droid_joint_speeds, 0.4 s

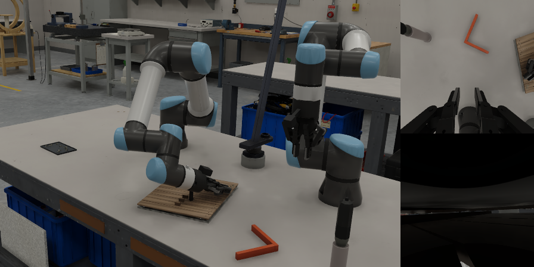R joints 31 46 81 72 44 29, 356 123 42, -86 31 -39, -36 -93 4, 14. L joints -25 -25 120 96 90 -25, 399 432 271, 1 1 -100, 0 -100 -1, 28. Camera 1555 1042 698, -72 -62 -29, -66 75 3

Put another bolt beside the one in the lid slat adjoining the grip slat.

[0.00, -0.02, 0.00, -0.02, 0.00, 0.00, 0.83, 0.00, 0.00, 0.00, 0.00, 0.00, 0.00, 0.68]
